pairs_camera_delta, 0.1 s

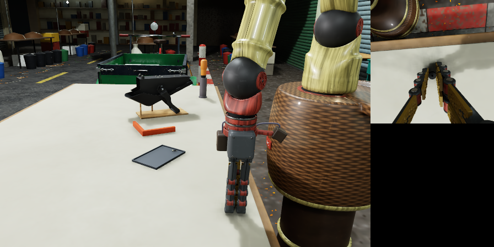R 111 174 681, -1 95 32, -6 32 -95, 14. Base. Camera 400, 1 -95 -31

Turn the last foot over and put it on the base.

position x=-1 y=-3 z=-2 rotation rx=-0.1 ry=+0.0 rz=+0.1 grip=-7 | base forward=+0 left=+0 turn_left=+0.0
